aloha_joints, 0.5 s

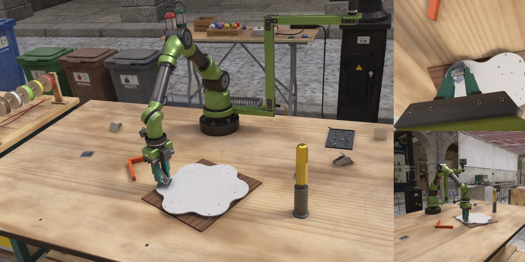R joints 11 39 11 91 -25 59 -83, 468 -30 49, 0 0 -100, -94 35 0, 26. Camera 1437 589 783, -80 -39 -45, -39 92 -10
[0.199, 0.673, 0.195, 1.596, -0.442, 1.038, -1.447, 0.27]

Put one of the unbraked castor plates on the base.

[0.197, 0.683, 0.194, 1.587, -0.442, 1.037, -1.446, 0.11]
